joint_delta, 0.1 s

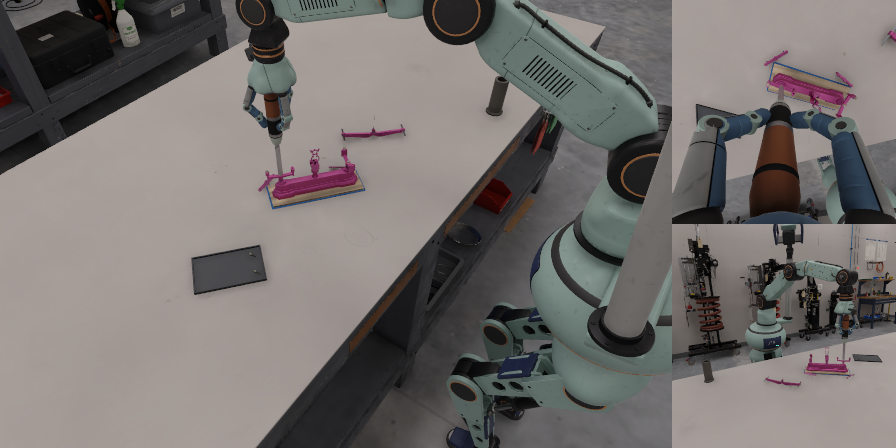R joints -14 46 50 -3 75 155, 623 154 212, 0 -1 -100, -77 -64 1, 22, tips 0 -25 144, 14 7 142, -14 7 142. Torso joints 253. Base. Camera -13 787 836, 42 -55 -73, -80 -60 -1

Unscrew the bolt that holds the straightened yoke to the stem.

R500500502500497500485t501529484i479482482m518485487
